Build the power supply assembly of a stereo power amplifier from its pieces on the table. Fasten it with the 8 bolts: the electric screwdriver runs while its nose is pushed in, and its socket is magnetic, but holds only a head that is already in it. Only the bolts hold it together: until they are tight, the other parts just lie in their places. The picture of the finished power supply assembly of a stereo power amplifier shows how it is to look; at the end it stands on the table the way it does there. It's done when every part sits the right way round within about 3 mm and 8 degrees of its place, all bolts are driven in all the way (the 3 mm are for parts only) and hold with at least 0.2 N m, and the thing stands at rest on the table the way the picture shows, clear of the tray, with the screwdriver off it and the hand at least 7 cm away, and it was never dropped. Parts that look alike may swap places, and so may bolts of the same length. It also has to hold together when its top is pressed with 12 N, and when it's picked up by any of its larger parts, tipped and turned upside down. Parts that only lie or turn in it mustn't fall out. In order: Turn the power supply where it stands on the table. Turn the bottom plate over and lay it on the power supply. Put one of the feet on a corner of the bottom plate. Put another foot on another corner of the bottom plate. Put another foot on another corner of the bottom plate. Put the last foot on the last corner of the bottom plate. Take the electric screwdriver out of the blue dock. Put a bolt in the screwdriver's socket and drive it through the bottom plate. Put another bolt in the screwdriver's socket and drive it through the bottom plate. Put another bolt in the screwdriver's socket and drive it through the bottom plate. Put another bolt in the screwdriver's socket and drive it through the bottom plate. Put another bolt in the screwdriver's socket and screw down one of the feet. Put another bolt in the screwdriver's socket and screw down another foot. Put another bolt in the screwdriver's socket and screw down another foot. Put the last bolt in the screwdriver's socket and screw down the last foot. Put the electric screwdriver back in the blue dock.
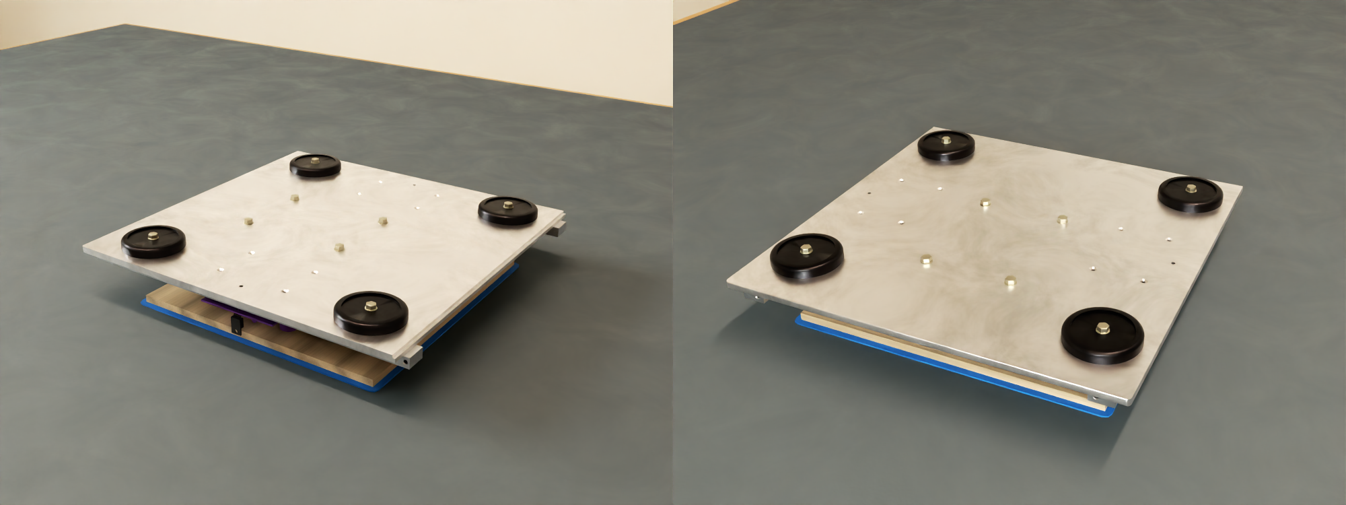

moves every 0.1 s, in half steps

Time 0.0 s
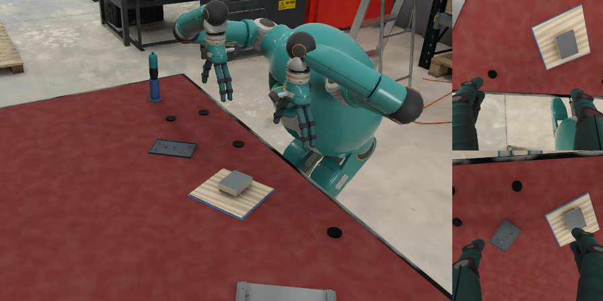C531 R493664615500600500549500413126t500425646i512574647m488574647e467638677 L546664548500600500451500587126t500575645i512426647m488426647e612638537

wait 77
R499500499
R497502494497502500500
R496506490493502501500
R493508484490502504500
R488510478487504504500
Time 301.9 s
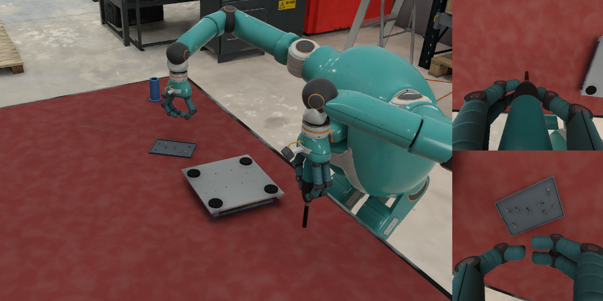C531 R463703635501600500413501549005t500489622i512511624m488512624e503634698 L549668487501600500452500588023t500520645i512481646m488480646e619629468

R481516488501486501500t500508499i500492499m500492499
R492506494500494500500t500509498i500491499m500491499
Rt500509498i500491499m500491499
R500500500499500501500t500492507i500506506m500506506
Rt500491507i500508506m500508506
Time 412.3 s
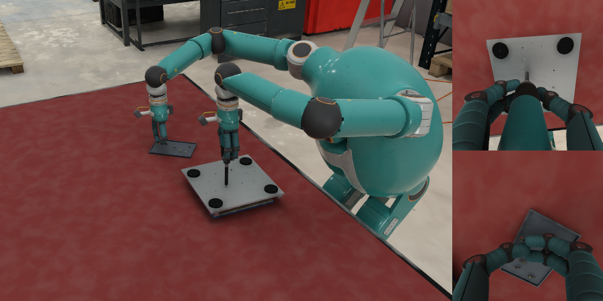C531 R448720622504599490467510594000t500495628i512505630m488504630e493650685 L503689558500600501469500595022t500520645i512481646m488480646e555632505

R555446459459482486500 L504444507500510500500
R561448454455480487500 L503442509500514500500
R564450451452478487500 L501442510500516500500
R567454451451480488500 L502442514500518500500
R567460451449480490500 L504442516500520500500
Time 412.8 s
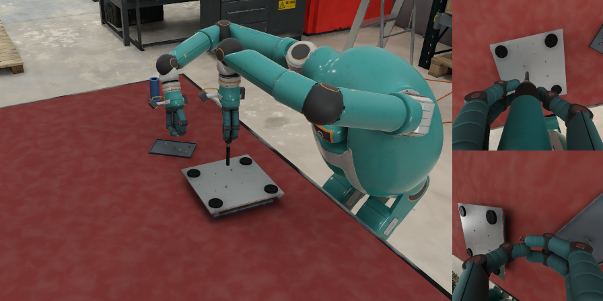C531 R467704607521584449454554570000t500495628i512505630m488504630e499647695 L504672561500600501484499599022t500520645i512481646m488480646e555625508

R568464453448480491500 L502442517499522499500
R568468450446482492500e519500526 L501442516499522499500
R570474449445484494500 L505444517500526500500
R570476446442486494500 L506448519500534500500
R573482443441488495500 L505460520501536499500e503470524
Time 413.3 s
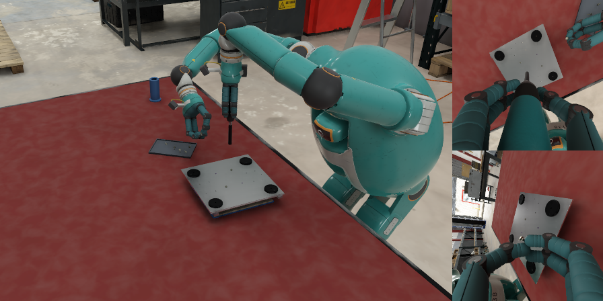C531 R485695594535552422449581531000t500495628i512505630m488504630e504649702 L505658566501600500507500600022t500520645i512481646m488480646e555618514

R574484442439490499500e503558506 L506468527501534499500
R574490445441492501500 L509484530500526500500e499486523
R567494446445494499500 L507496529500516500500
R552498457455498501500 L505504526
R539500472467500500500 L505510526500502500500
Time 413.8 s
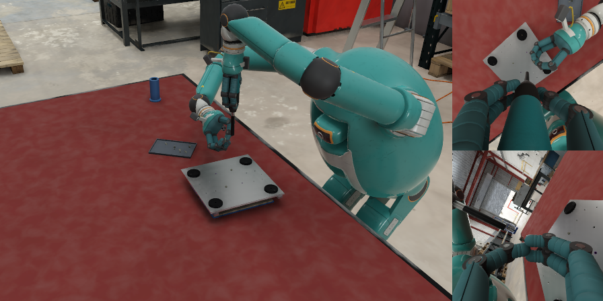C531 R504692578540505408448584482000t500495628i512505629m488504630e505671701 L507655574501600500528499596022t500520645i512481646m488480646e555614519

R522498485483500499500 L505508520
L502502514
L501500507
hold
hold
R501500499499500501500
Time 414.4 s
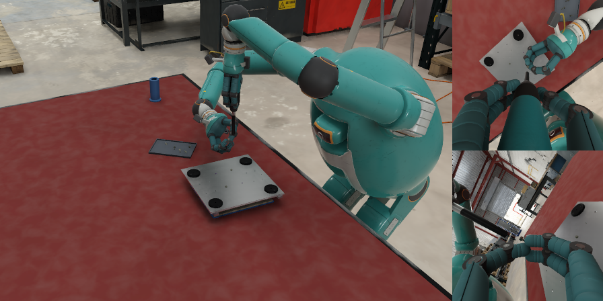C531 R506691577540500408449583478000t500495628i512505629m488504630e506677700 L507656577501600500528499596022t500520645i512481646m488480646e554614521

L500500500
hold
hold
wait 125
L496502501
L487510504
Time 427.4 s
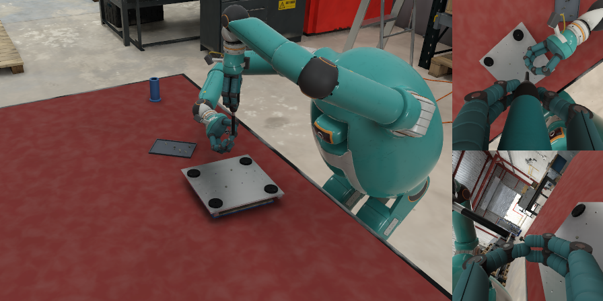C531 R506691577540500408448583477000t500495628i512505629m488504630e506677700 L507656577501600500528499596022t500520645i512481646m488480646e554614521

L483516505
L489514502
L496510501
L500504500
L500502500500486500500
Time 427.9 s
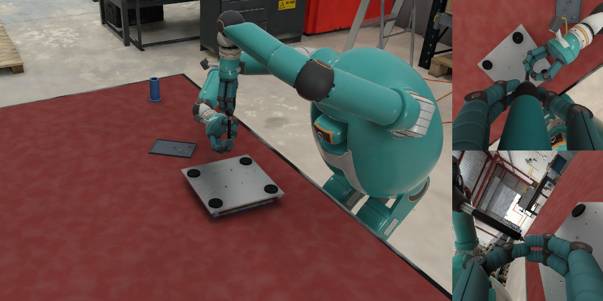C531 R506691577540500408448583477000t500495628i512505629m488504630e506677700 L504660577501600500528499596022t500520645i512481646m488480646e552617522

L499500499500460500500
L499498499500430500500
L501498499500408500500
L500498500499396499500
L499498499499390499500e510474507
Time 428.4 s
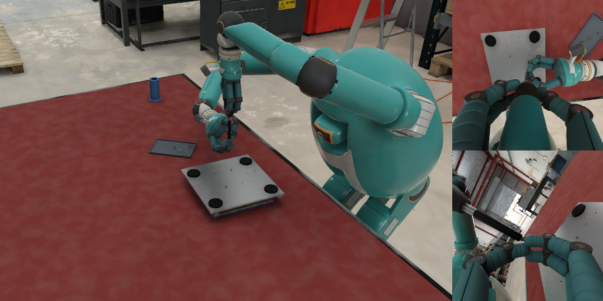C531 R506691577540500408448583477000t500495628i512505629m488504630e506677700 L504660577501600501470500595022t500520645i512481646m488480646e553614523

L500498500497390500500
L503498500499390501500
L501500499500390500500
L501498499500390500500
L501498499500390500500
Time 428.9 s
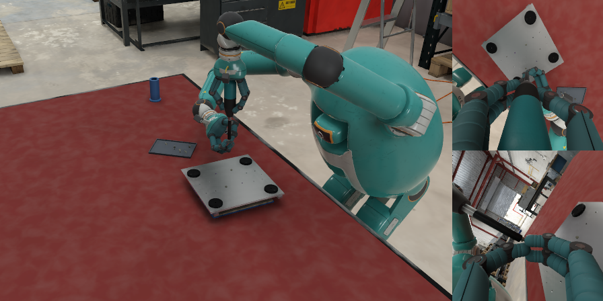C531 R506691577540500408448583477000t500495628i512505629m488504630e506677700 L504661577501600501401501511022t500520645i512481646m488480646e556608524

L500498500499392499500e514474509
L501498501499394499500
L503498500500396500500
L501500499500408500500
L501500499500428500500m500526489
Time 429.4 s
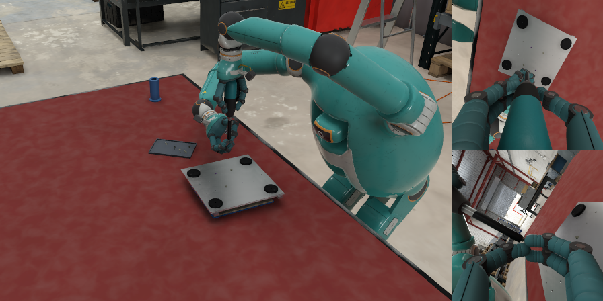C531 R506691577540500408448583477000t500495628i512505629m488504630e506677700 L504661577501600501435501424022t500520645i512481646m488480646e560602526

L500500500500454500500
L499498499501480499500
L499496499
L500494500
L500494500
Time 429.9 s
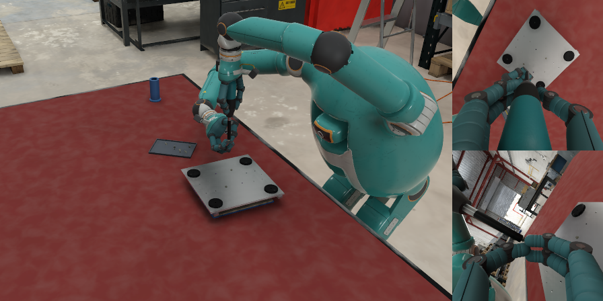C531 R506691577540500408448583477000t500495628i512505630m488504630e506677700 L504661576501600502453502412022t500520645i512481646m488480646e560601526

hold
hold
hold
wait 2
L500498500500516500500e501498504
L499498501500542500500
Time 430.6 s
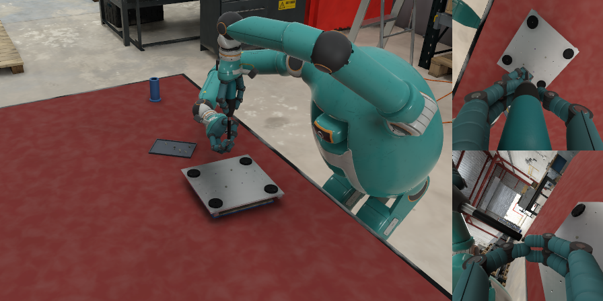C531 R506692577540500408448583478000t500495628i512505630m488504630e506677700 L504660576501600502445502417022t500520645i512481646m488480646e560600527

L499498501501572501500
L499500501501596501500
R500500500 L501500499501606501500
L501500501501608501500
L501500501501608501500
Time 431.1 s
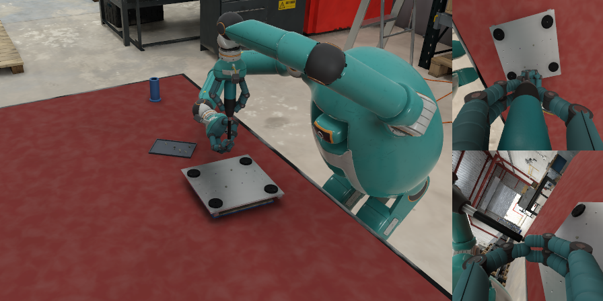C531 R506691577540500408448583478000t500495628i512505630m488504630e506677700 L504661577501600502400501495022t500520645i512481646m488480646e557607524

L500500503501610501500e489518497
L500498503501610501500
L500498503501610501500
L500500503501610501500
L501500501501610501500
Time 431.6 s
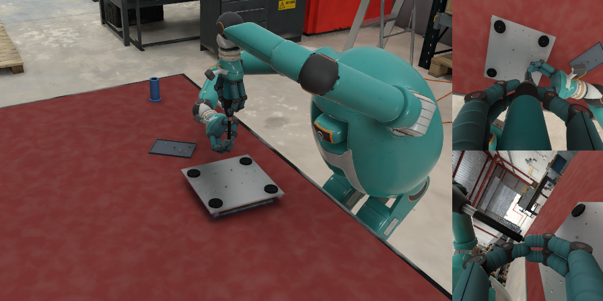C531 R506691577540500408448583478000t500495628i512505630m488504630e506677700 L504661577501600502446499584022t500520645i512481646m488480646e554613522

L501500501500608500500
L500500503500604500500
L503500500501588501500e496510498
L501500499503568500500
L501498499500544500500
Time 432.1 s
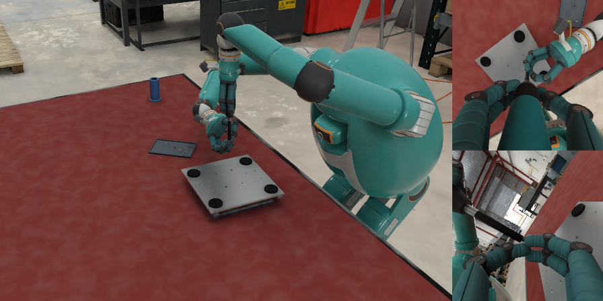C531 R506691577540500408448583478000t500495628i512505630m488504630e506677700 L504661577502600501523498597022t500520645i512481646m488480646e552617522

L500498500500518500500
L500496500
L500494500
hold
hold
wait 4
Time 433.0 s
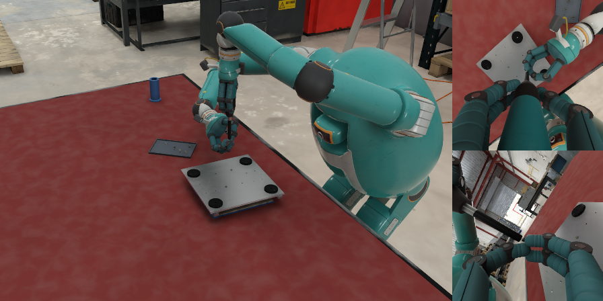C531 R506691577540500408448583477000t500495628i512505630m488504630e506677700 L504661577502600501527498596022t500520645i512481646m488480646e552617522

L503496500
L503492500
L506484500499502501500
L509478497
L511478498499500501500
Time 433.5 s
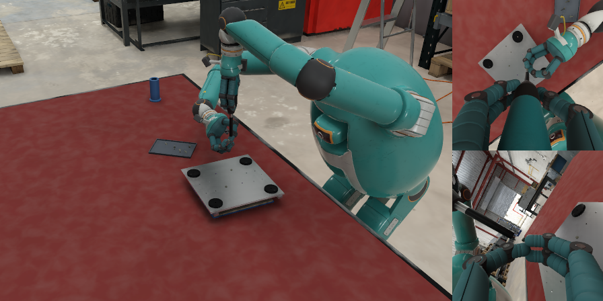C531 R506691577540500408448583477000t500495628i512505630m488504630e506677700 L506657577501600500528499596022t500520645i512481646m488480646e553616522

L510482499499500501500
L507488499
Lm500526488
hold
L500498500
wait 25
L493506501
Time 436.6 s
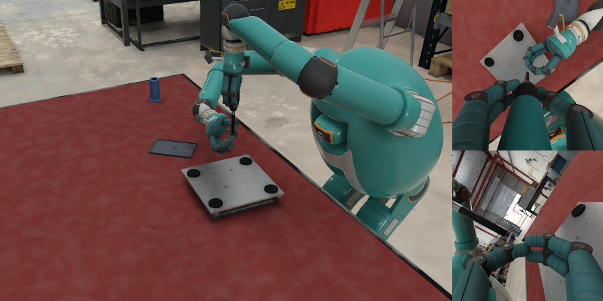C531 R506691577540500408448583477000t500495628i512505630m488504630e506677700 L507655577501600500528500596022t500520645i512481646m488480646e554614521

L484518504
L487522504
L493518501
L499512501
L501508501
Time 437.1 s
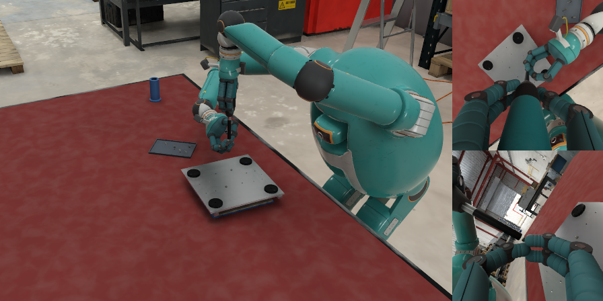C531 R506691577540500408448583477000t500495628i512505630m488504630e506677700 L504660577501600500528500596022t500520645i512481646m488480646e552617522

L500502500500482500500
L499500499500454500500
L499498499500426500500
L499498499499404499500e507478504
L497498500499392499500
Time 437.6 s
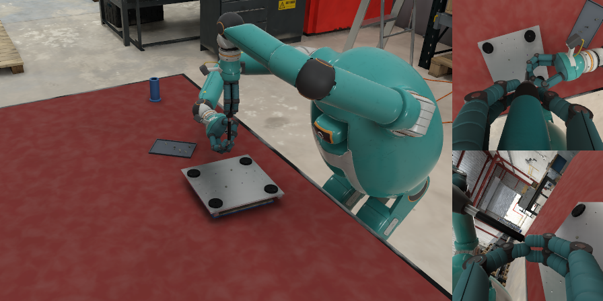C531 R506691577540500408448583477000t500495628i512505630m488504630e506677700 L504661577501600500476500597022t500520645i512481646m488480646e553615523

L500500500499390501500
L501502499500392500500
L501496499500392500500
L501498499500390500500e514476506
L501500499499390499500
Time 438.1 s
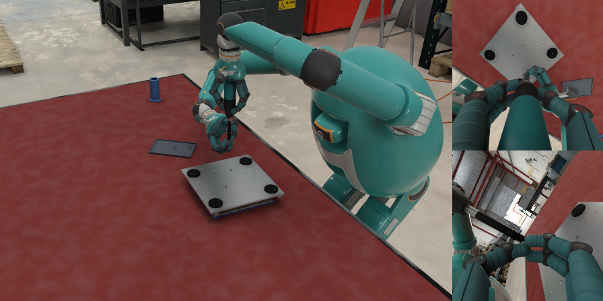C531 R506692577540500408448583478000t500495628i512505630m488504630e506677700 L504661577501600501404501528022t500520645i512481646m488480646e556609523

L503498500500390500500
L501496501500390500500
L501500499501394499500
L500500500501398499500e514474509
L501500501500412500500
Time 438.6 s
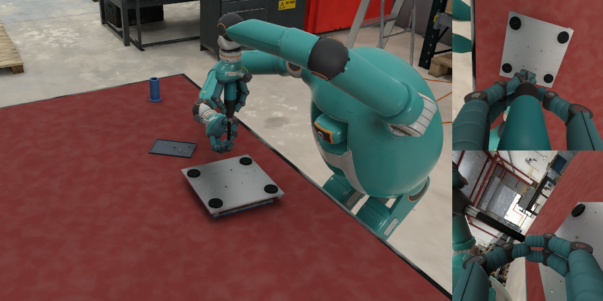C531 R506691577540500408448583478000t500495628i512505630m488504630e506677700 L504662576501600501426501433022t500520645i512481646m488480646e559603525

L501502501500432500500
L501502499501460499500
Ri500498499
L503496500501498501500
L503494500
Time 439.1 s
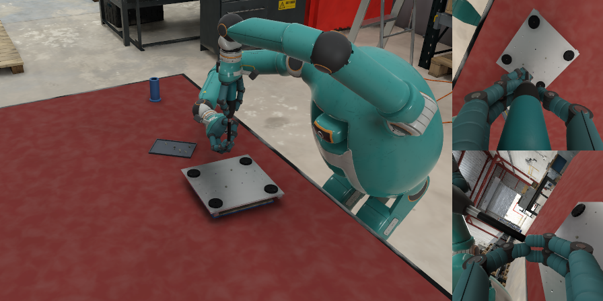C531 R506691577540500408448583477000t500495628i512505630m488504630e506677700 L504662576500600501452501412022t500520645i512481646m488480646e560600526

L501494501
R500500500
hold
hold
hold
L499498499501502499500
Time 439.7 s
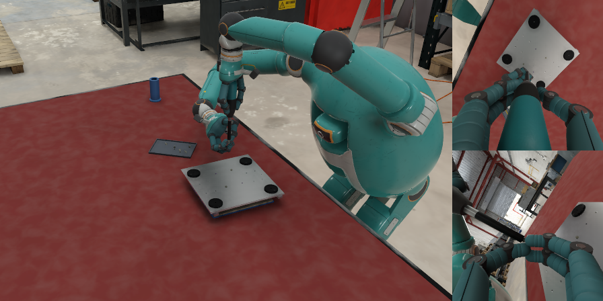C531 R506691577540500408448583477000t500495628i512505630m488504630e506677700 L505661577500600501452501412022t500520645i512481646m488480646e561600526

L500498500500524500500
L499500501500552500500
L499500501500578500500
L499500501500598500500
L500500500500608500500
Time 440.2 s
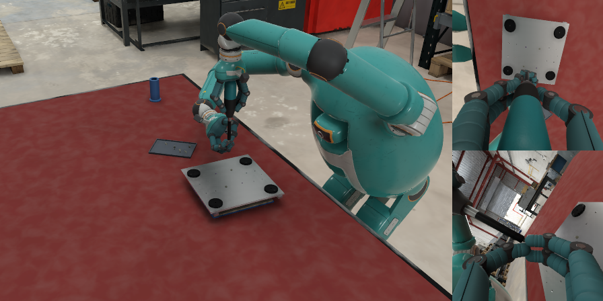C531 R506691577540500408448583478000t500495628i512505630m488504630e506677700 L504661577501600501412501452022t500520645i512481646m488480646e558605525

L500500503500610500500
L501500501501610501500e490518495
L501500501501610501500
L500498503500610500500
L500498503500610500500
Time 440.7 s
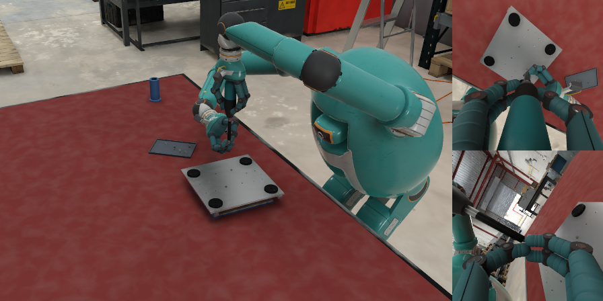C531 R506691577540500408448583478000t500495628i512505630m488504630e506677700 L504661577500600500421500561022t500520645i512481646m488480646e555611523

L499500501500610500500
L499500501500608500500
L500500503500606500500e493514498
L501500501500600500500
L501500501500584500500
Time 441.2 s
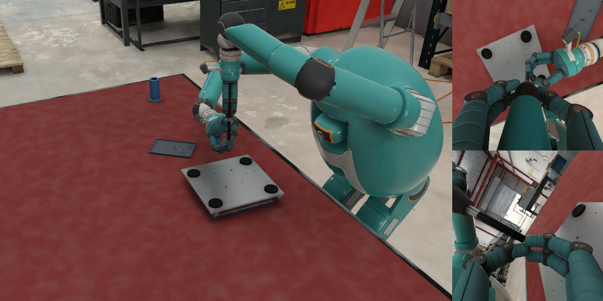C531 R506691577540500408448583477000t500495628i512505630m488504630e506677700 L504662578500600500507500600022t500520645i512481646m488480646e552616522

L503502500500562500500
L503500500501536501500
L501498499
L501496499
L499494499
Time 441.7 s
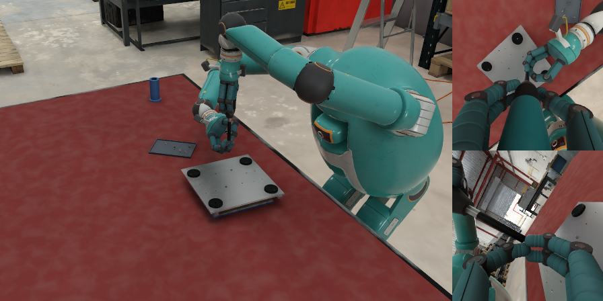C531 R506691577540500408448583477000t500495628i512505630m488504630e506677700 L504662577500600501529500596022t500520645i512481646m488480646e552618521

hold
L500496500
hold
hold
hold
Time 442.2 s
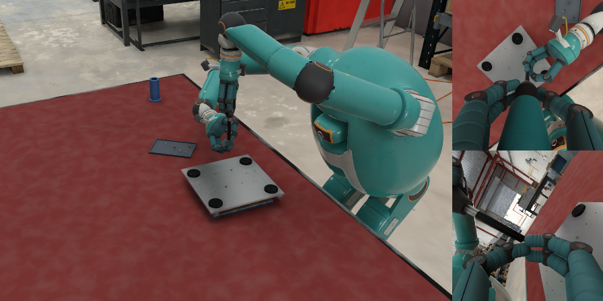C531 R506691577540500408448583477000t500495628i512505630m488504630e506677700 L504661577500600501529499596022t500520645i512481646m488480646e552617521

Rt500502499m500498499
Ri500498499
Rt500503498i500497499m500497499 L500498500497500500500
hold
Rt500504497i500496498m500496498
Rt500505497 L500498500
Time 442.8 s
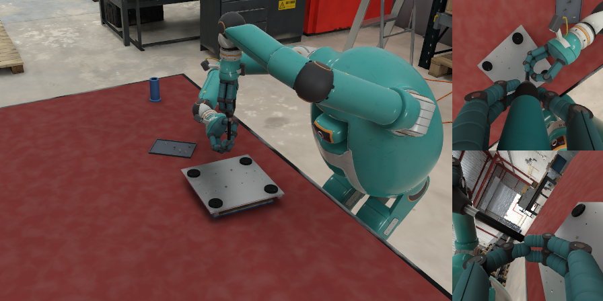C531 R506691577540500408448583478000t500495628i512504630m488503630e506677700 L504661577500600500529500596022t500520645i512481646m488480646e552617522

Rm500496498
Ri500496498m500496498
Rt500505497
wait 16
Rt500503497i500497498m500498498
Rt500498499i500502499m500503500
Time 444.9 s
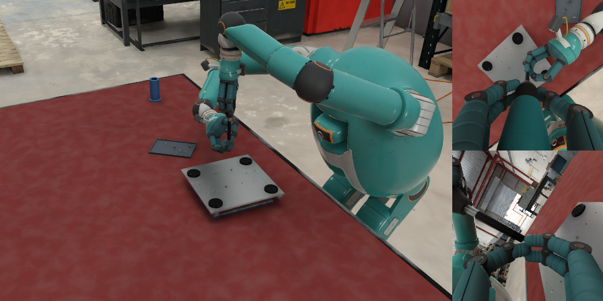C531 R506691577540500408448583477000t500496629i512504630m488503630e506677700 L504661578500600500529500596022t500520645i512481646m488480646e552617522

Rt500493501i500506501m500508501
Rt500491501i500508501m500509501
Ri500507501m500507501
hold
Rt500499500i500501500
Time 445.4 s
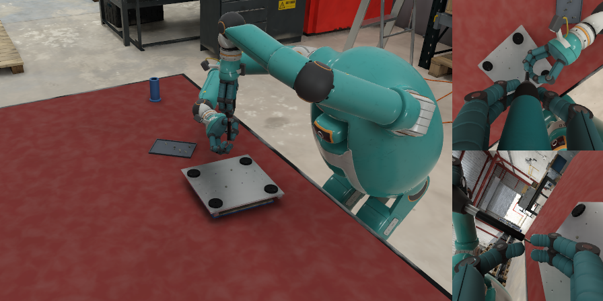C531 R506691577540500408448583477008t500487629i512512631m488512631e506677700 L504661577500600500529500596022t500520645i512481646m488480646e552617522

hold
L500494500
L500486500
R498502504 L506482495500492500500
R497504508 L513484485500480500500
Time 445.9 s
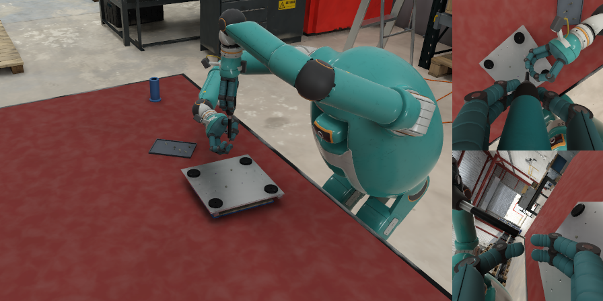C531 R506692578540500408448583477008t500487629i512512631m488512631e506677700 L505659577500600499524501597022t500520645i512481646m488480646e552616522

R489506521505498506500 L524502473500466500500
R479508536514498515500 L532530462500452500500
R469508546525498526500 L535556459500446500500
R460508548535498538500t500501500i500499500m500499500 L532572464499450499500e522518447
R457508551544494547500t500502499i500498499m500498499 L528576471500460497500
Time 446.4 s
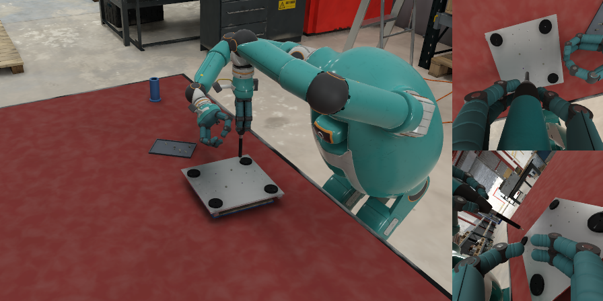C531 R498695589538530412430571493007t500487629i512512631m488512631e507661705 L513672567500600499481501598022t500520645i512481646m488480646e558618509

R454508554546490550500t500506497i500495498m500495498 L522570477501468499500
R451512553546488550500t500510494i500492495m500492495 L513556485500480500500
R451522553548484548500t500515490i500488493m500487493 L506542492500490500500
R451528556551482546500t500497503i500502502m500502502 L501528499
R450536555552480544500 L500516500
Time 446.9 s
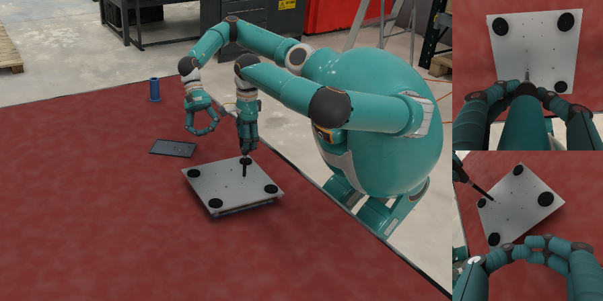C531 R486700603526575439407536505000t500497624i512504627m488504627e506645704 L516684564501600500468501595022t500520645i512481646m488480646e559624503

R451542553552478541500t500492505i500506504m500507504 L501508501
R453546552554476537500t500497502i500502501m500503501e473510468
R456552552555474536500t500497500i500503500m500503500
R459558549554474532500t500498500i500502500
R466560540547478524500
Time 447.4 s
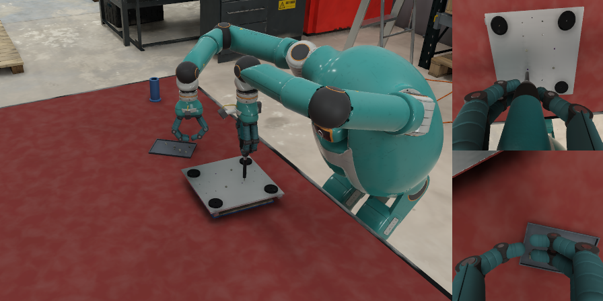C531 R473714619503599487400502492006t500488629i512511630m488511630e499649696 L516686564501600500468500595022t500520645i512481646m488480646e558624503

R471550527538482517500
R484538518524488511500t500499500i500501500
R494524508511494506500 L500498500
R500512503
hold
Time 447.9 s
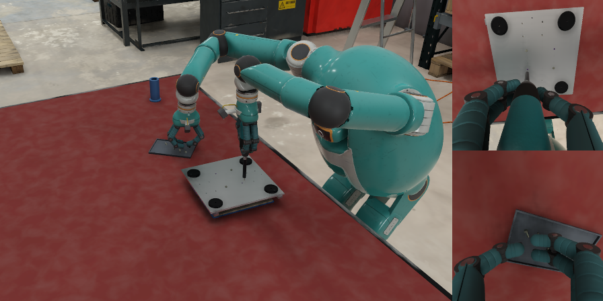C531 R468723624494600507402495483008t500487629i512512630m488512630e496654690 L516686564501600500468501595022t500520645i512481646m488480646e558624503

hold
hold
hold
hold
hold
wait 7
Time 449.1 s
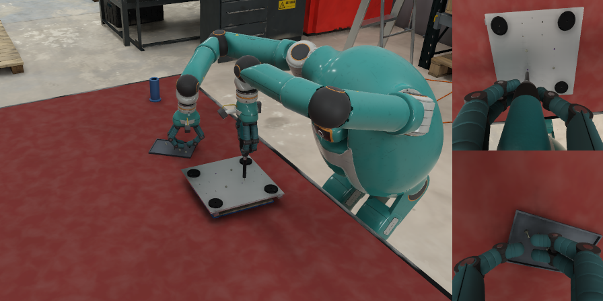C531 R468723624494600506402495483008t500487629i512512630m488512630e496654690 L516686564501600500468501595022t500520645i512481646m488480646e558624503

hold
hold
hold
hold
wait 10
L496500498
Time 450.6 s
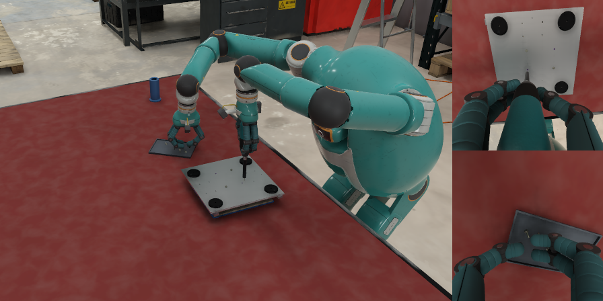C531 R468723624494600506402495483008t500487629i512512630m488512630e496654690 L516686564501600500468501595022t500520645i512481646m488480646e558624503

L493502498
L493504498
L497504500
L500504500
L500506500
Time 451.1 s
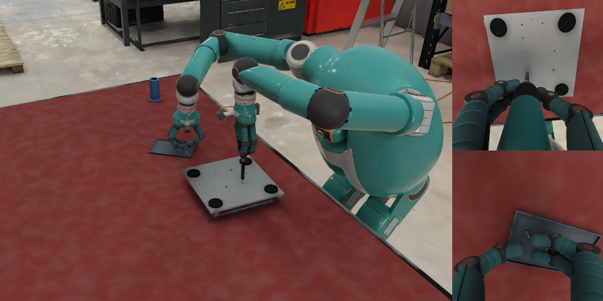C531 R468723624494600506402495483008t500487629i512512630m488512630e496654690 L515687564501600500468501595022t500520645i512481646m488480646e558625503

L500504500
L500502500
L500498500
hold
hold
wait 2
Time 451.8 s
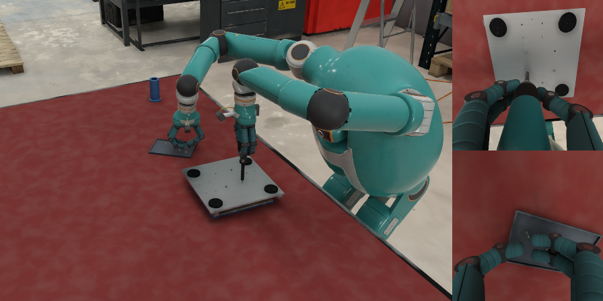C531 R468723624494600506402495483008t500487629i512512630m488512630e496654690 L515688564501600500468500595022t500520645i512481646m488480646e558626503

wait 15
Lm500527488
hold
hold
hold
hold
hold
hold
hold
hold
L499498499
hold
L501500499
L503500500
L501500501
